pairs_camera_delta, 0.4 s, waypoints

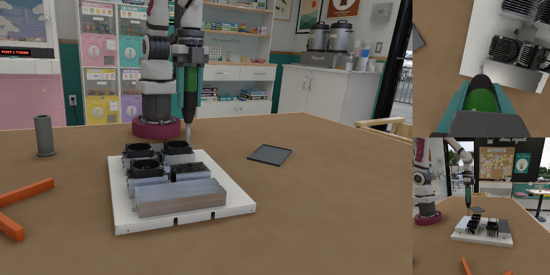R -44 -89 723, -5 95 30, -87 11 -48, 37. Camera 298, 5 -95 -30

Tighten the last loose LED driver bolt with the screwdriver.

position x=+11 y=-34 z=-8 rotation rx=-0.3 ry=+0.8 rz=+0.6 grip=-10
